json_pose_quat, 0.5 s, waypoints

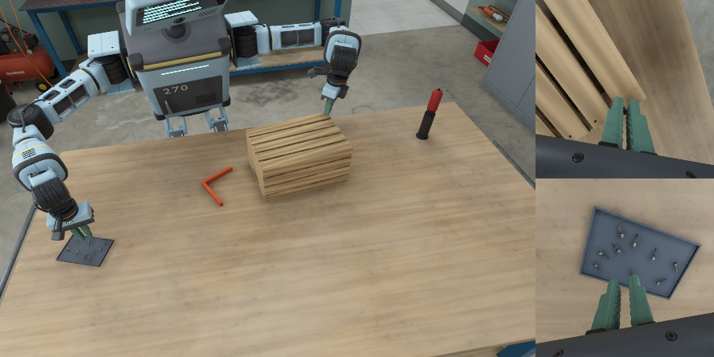R 586 -423 57, -4 0 -100, 8 -100 0, 12. L 415 451 187, -11 -11 -99, -71 71 0, 6. Base. Camera 1342 -26 931, -66 17 -73, 30 95 -4
{"right": {"position": [0.586, -0.423, 0.057], "rotation": [0.000, -0.999, -0.040, 0.019], "gripper": 0.012}, "left": {"position": [0.415, 0.451, 0.187], "rotation": [0.072, 0.382, -0.921, 0.031], "gripper": 0.006}, "base": [0.000, 0.000, 0.000]}

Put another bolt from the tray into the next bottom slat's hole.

{"right": {"position": [0.588, -0.433, 0.035], "rotation": [0.002, -1.000, 0.001, 0.003]}, "left": {"gripper": 0.000}}
